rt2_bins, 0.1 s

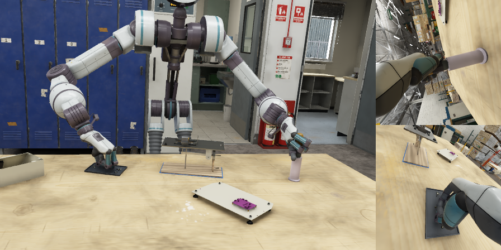R 628 -364 1, -9 8 -99, 69 73 0, 0, tips 24 49 133, 28 65 135, 9 54 83. L 788 466 144, 57 73 -37, -80 59 -7, 0, tips 83 -118 98, 33 -70 109, 7 -63 95. Base. Camera 1966 -312 532, -95 20 -24, 19 98 6

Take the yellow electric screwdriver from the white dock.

0 128 128 128 128 128 128 255 128 128 128 128 128 128 128 128 128 129 128 128 127 129 129 255 128 128 128 128 128 127 128 129 127 128 128 128
